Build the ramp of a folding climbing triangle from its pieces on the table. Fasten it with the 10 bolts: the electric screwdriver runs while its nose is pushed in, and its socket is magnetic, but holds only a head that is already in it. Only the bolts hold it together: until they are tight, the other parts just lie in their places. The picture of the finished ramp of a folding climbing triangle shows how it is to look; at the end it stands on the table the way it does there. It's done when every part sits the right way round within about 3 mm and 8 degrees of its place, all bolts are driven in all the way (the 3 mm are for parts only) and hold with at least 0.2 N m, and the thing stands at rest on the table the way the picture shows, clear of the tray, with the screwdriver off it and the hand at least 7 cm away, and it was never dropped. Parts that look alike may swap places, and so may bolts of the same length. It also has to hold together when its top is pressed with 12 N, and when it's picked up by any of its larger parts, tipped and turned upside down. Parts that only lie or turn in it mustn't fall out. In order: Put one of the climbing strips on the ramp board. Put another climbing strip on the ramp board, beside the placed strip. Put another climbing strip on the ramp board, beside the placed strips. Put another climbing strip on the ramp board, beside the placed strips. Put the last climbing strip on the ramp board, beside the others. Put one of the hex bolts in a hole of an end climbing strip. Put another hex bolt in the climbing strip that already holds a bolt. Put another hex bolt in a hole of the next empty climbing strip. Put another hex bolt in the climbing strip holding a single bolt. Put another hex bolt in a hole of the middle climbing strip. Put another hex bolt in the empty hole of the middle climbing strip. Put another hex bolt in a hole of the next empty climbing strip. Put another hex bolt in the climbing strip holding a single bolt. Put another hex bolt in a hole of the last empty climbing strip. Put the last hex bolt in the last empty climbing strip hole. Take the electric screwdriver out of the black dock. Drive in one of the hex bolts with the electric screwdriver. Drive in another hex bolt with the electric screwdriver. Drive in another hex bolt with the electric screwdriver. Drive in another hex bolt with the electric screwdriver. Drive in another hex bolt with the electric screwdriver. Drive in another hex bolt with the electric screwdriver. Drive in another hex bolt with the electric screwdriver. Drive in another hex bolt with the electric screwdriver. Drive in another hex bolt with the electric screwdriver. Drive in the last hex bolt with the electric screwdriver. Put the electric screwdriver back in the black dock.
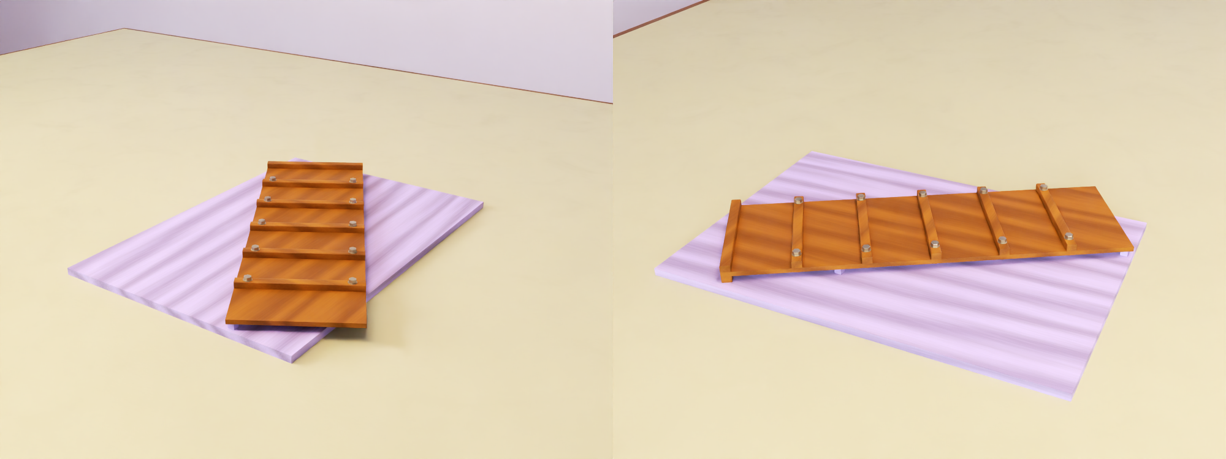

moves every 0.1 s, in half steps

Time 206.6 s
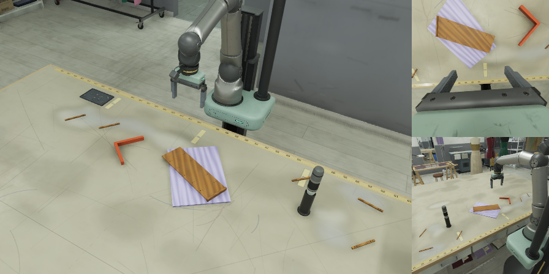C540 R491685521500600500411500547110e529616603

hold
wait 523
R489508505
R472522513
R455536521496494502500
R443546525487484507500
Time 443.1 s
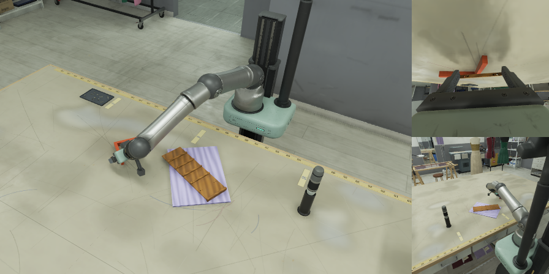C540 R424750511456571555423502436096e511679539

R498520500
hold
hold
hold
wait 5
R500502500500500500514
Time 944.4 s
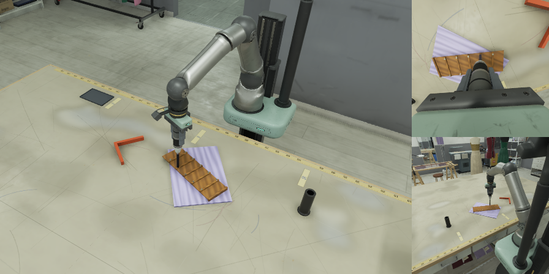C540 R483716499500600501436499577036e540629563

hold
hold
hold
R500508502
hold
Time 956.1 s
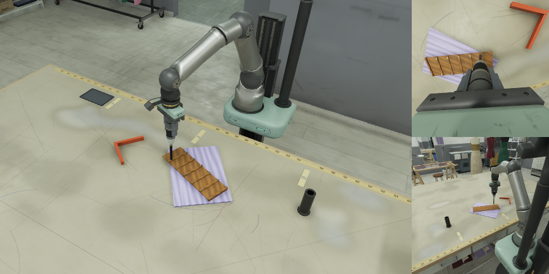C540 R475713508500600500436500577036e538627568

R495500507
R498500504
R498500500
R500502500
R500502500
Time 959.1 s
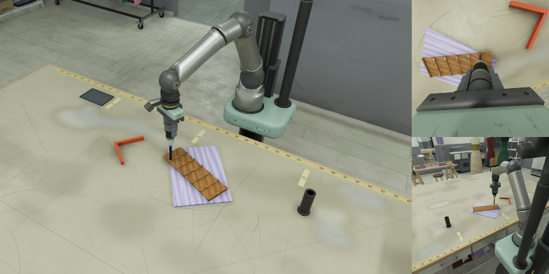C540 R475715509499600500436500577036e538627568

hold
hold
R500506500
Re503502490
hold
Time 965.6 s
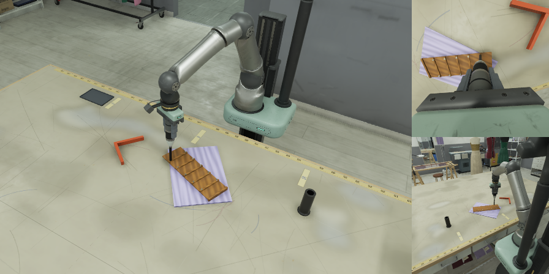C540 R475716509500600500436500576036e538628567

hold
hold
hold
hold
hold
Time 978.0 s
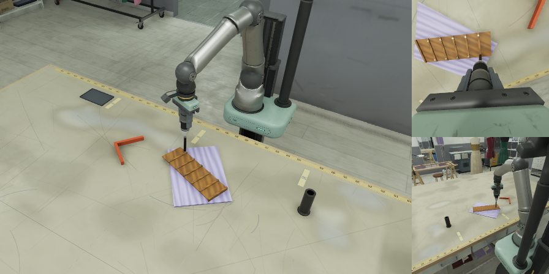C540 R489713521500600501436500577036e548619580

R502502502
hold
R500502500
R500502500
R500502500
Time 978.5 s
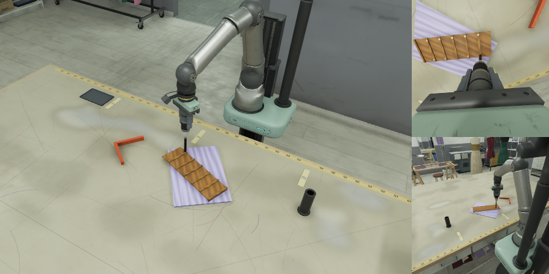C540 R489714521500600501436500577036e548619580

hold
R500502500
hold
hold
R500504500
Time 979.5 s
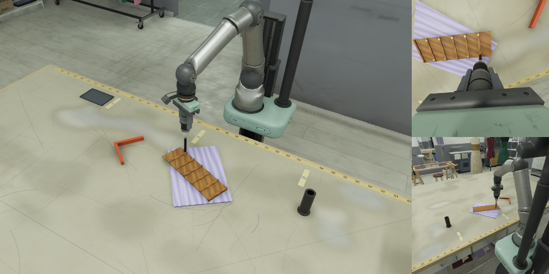C540 R489714521500600501436500577036e548619580

R500506500
hold
hold
R500506500
hold
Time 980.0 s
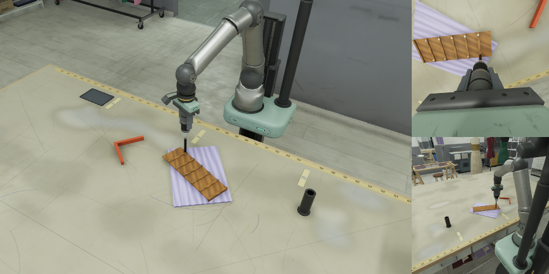C540 R489715521500600501436500577036e548619580

hold
R500504500
R500506500
hold
R500506500
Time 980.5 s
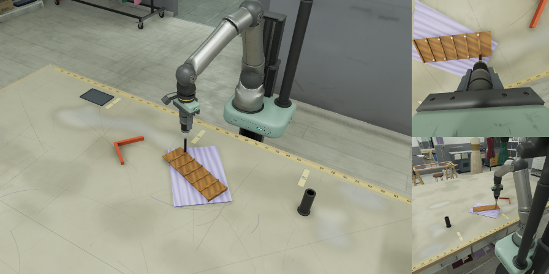C540 R489715521500600501436500577036e548619579

hold
R500506500
hold
hold
hold
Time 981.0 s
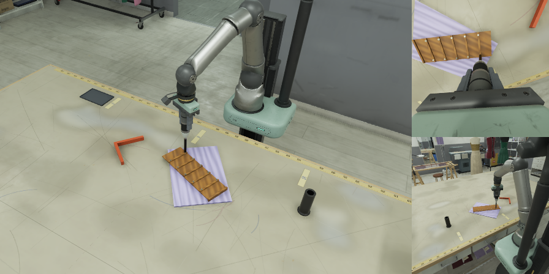C540 R489715521500600501436500577036e547619579

R500506500
hold
hold
hold
R500506500
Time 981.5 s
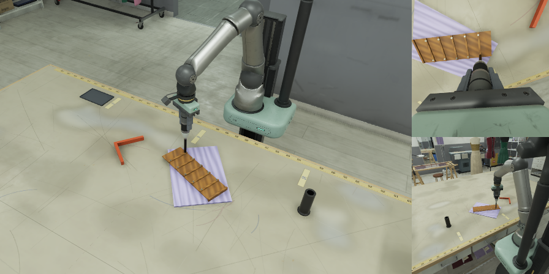C540 R489715521500600501436500577036e547619579

hold
hold
R500506500
hold
R498506500
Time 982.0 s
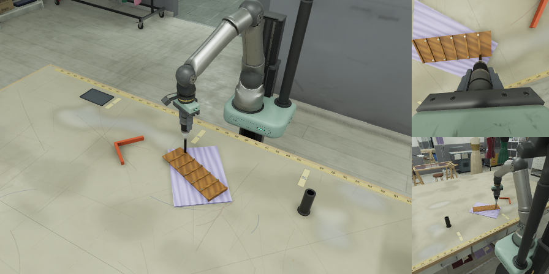C540 R489716521500600501436500577036e547620579

hold
hold
R500506500
hold
hold
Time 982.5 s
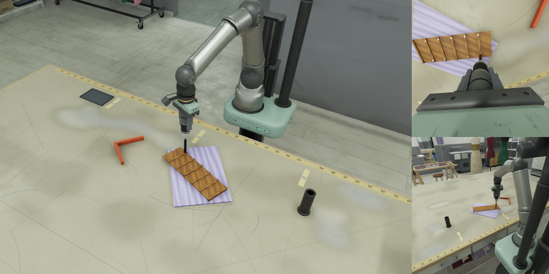C540 R489716521501600501436500577036e547620579

R500506500
hold
R500506500
hold
hold
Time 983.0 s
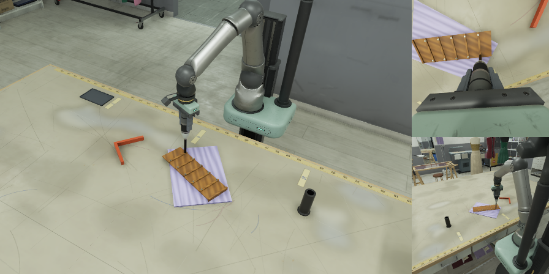C540 R489716521501600501436500577036e547620579

R500506500
hold
hold
R500508500
hold
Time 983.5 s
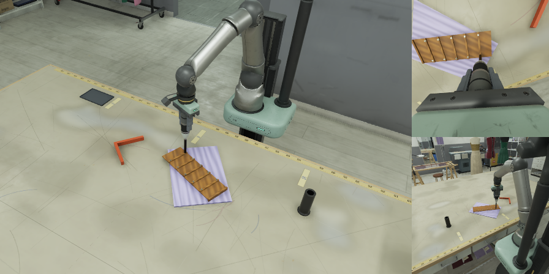C540 R489716521501600501436500577036e547620579

hold
hold
hold
hold
hold
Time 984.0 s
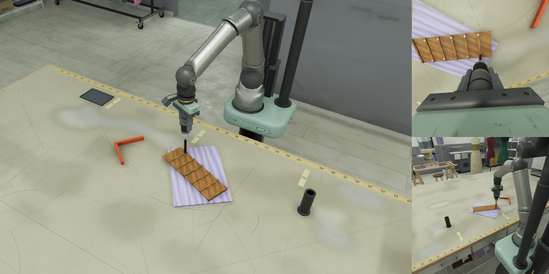C540 R489716521500600501436500577036e547620579

hold
hold
hold
hold
hold
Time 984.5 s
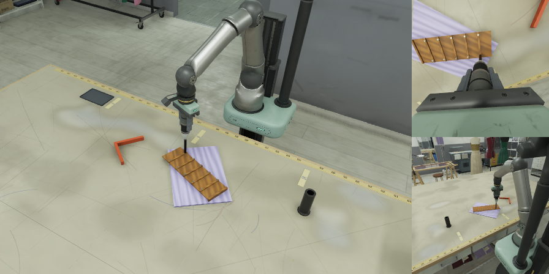C540 R489716521501600501436500577036e547620579

hold
hold
R500504500
R500500500
R500498498502500502500
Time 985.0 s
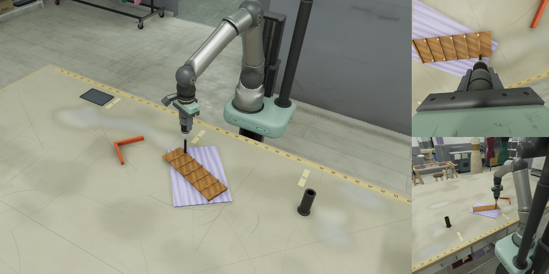C540 R489716521500600501436500577036e547620579

R505500493505500505500
R510500487509500509500
R514502484512500514500
R517504480516500514500
R519506476518500516500
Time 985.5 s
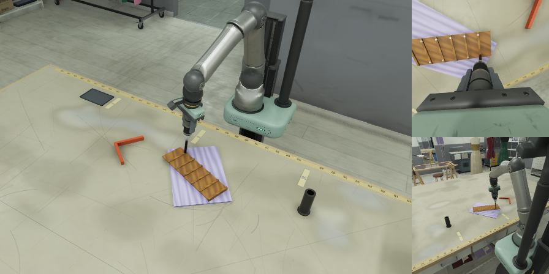C540 R492716517491599511437486576036e550621575

R521510476518500516500
R519510478518500516500
R515510480516500514500
R512508483513500512500
R509506489507500509500
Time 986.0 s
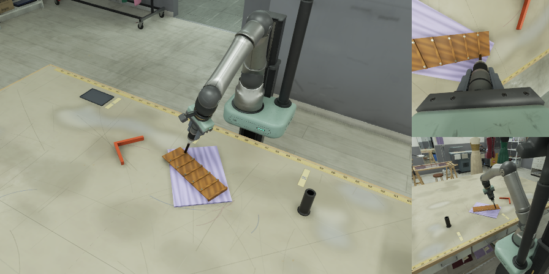C540 R497718512477593528440464572036e555625565

R505502495503500504500
R500498500
R498494502
R498492500
R500486498
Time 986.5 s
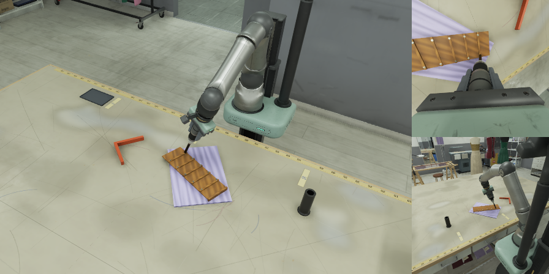C540 R498718511476593529441463571036e555625564

R500482498500500500500
R502480500495500495500
R500482502487500490500
R497484506482500486500
R493488509478500481500
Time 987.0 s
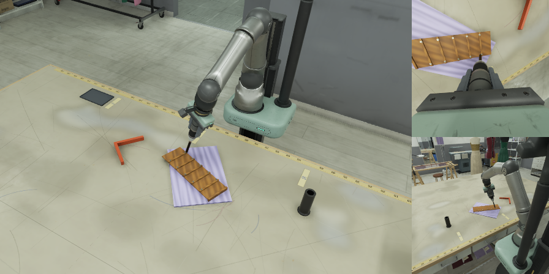C540 R497713512482596521439473574036e554623570

R493492509476498481500
R493492509476500481500
R497494508480500483500
R497496506485500488500
R500496502493500493500
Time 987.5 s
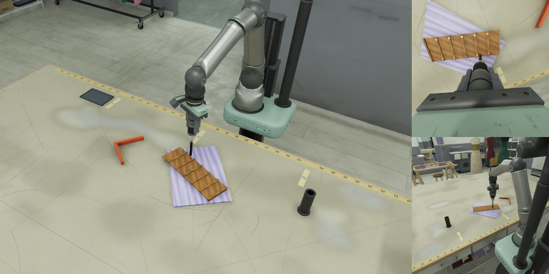C540 R496712514498600501436498577036e550619578

R498498500
hold
hold
hold
hold
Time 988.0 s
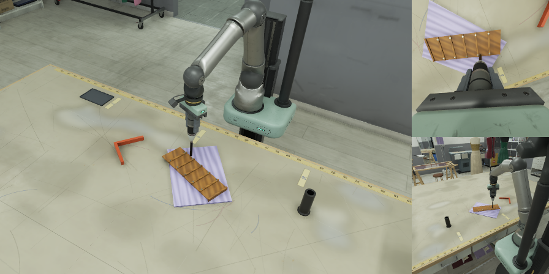C540 R496712514500600501436499577036e550619578

hold
hold
hold
hold
hold
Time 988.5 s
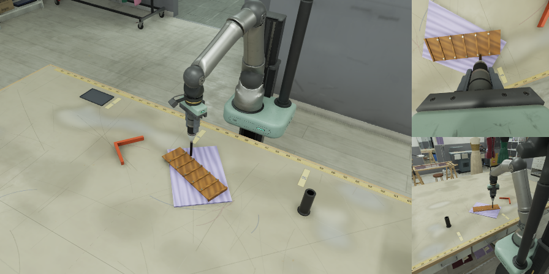C540 R496712514500600501436499577036e550619578

hold
hold
hold
hold
hold
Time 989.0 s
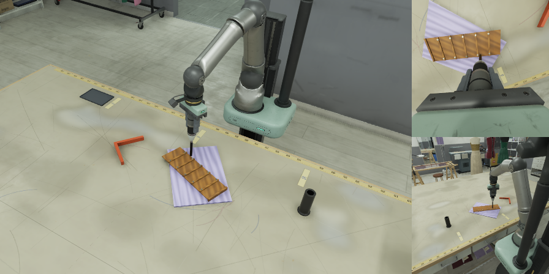C540 R496712514500600501436499577036e550619578

hold
hold
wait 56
R502498496
R505500493
R507500491
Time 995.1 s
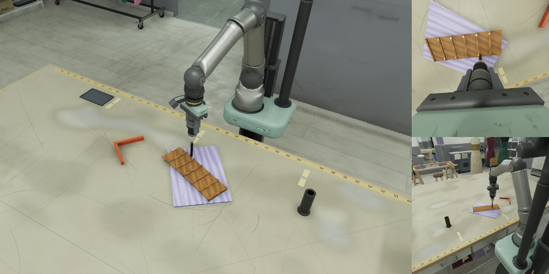C540 R496713513500600501436499577036e550620578

R507500493
R507500493
R505500495
R502500496
R500500500
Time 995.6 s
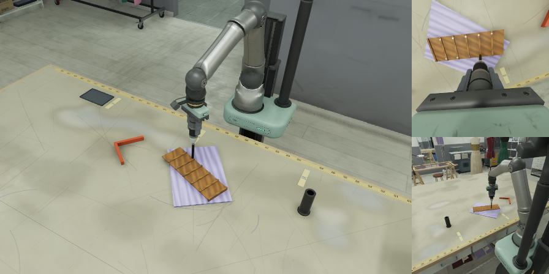C540 R498713511499600501436499577036e550620577

R500502500
hold
R502502500
R500500502
R500502502
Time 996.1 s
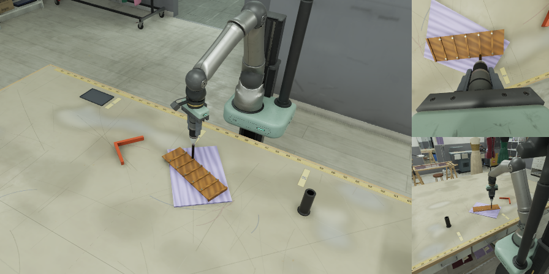C540 R498714511500600501436499577036e550620577

R498502502
R498504502
hold
R500504502
hold
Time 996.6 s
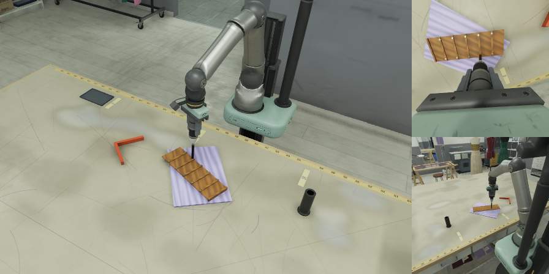C540 R497714512500600500436500577036e550620577

R500506500
hold
hold
hold
hold
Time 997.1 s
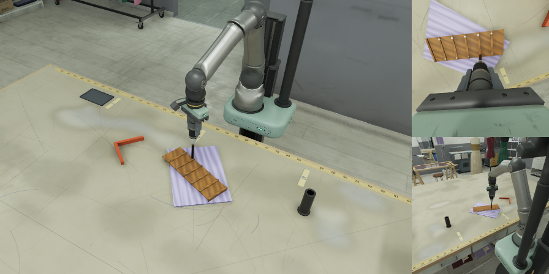C540 R497714512500600501436499577036e550620577

R500506500
hold
R500506502
hold
R500506500
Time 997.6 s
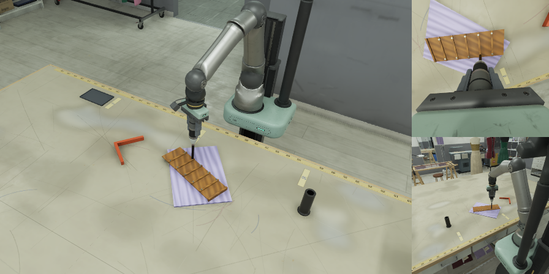C540 R497715512500600500436500577036e550620577

hold
hold
R500506500
R500506500500500500500
hold
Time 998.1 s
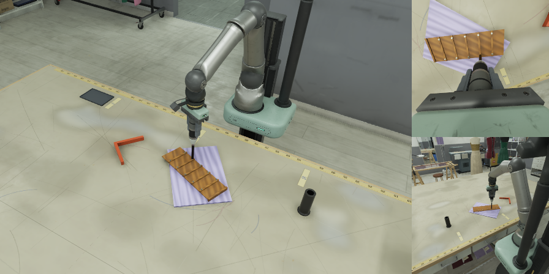C540 R497715512500600500436500577036e550620576

hold
R500506500
hold
hold
R500506500
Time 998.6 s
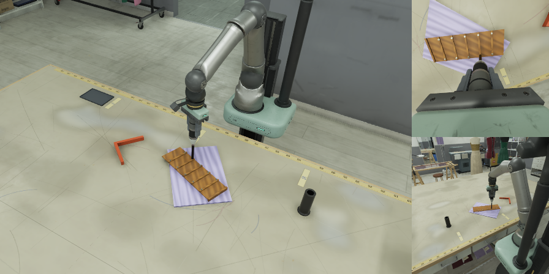C540 R497715512500600500436499577036e550620576

hold
hold
hold
R500506498
hold
